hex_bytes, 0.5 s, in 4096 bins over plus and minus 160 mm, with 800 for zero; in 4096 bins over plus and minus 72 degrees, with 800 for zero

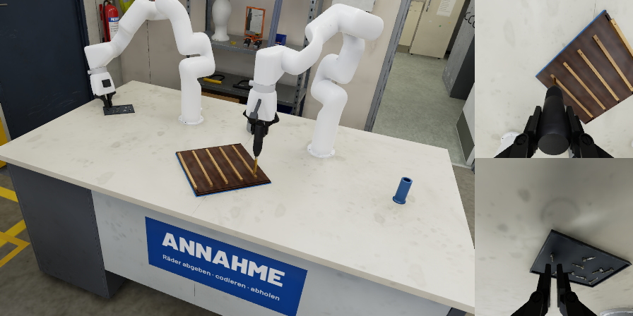R -598 761 1682, 22 95 -20, 67 -1 74, 8. L 125 586 1162, 1 100 -1, -93 1 36, 35. Camera 805, 4 52 85, 100 -7 0

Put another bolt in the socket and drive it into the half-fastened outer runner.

82C7E8899800800800E617EF7F77FE80B807800FFF
